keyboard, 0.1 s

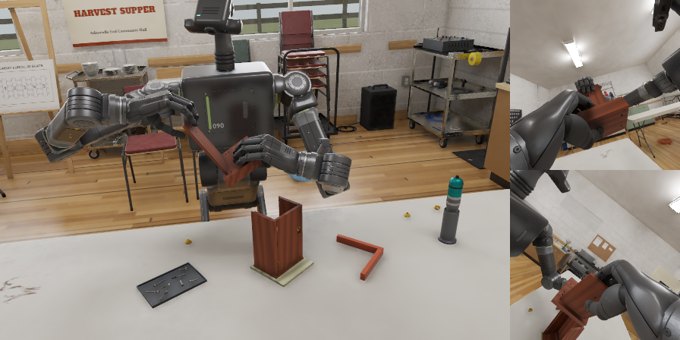R -176 272 901, 64 74 20, 71 -67 23, 26, tips 15 26 125, 21 67 125, 4 67 125, -12 68 121, -27 70 109. L -47 365 915, -86 40 32, 47 87 16, 18, tips 16 -33 123, 22 -66 125, 4 -66 125, -12 -66 122, -28 -66 109. Base. Camera 654, -2 40 92, 100 5 0

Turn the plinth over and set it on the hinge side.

R> a9 r10 s3 L> d1 x15
